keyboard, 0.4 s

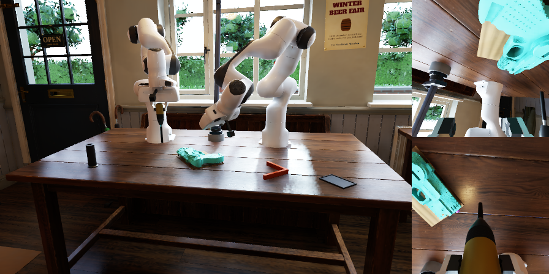R -233 214 1396, 0 100 0, -99 0 15, 37. L 40 289 1322, -29 69 66, -83 16 -53, 50. Camera 474, -1 25 97, 100 2 0

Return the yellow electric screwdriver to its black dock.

R> a89 r19 s27 q3 x10
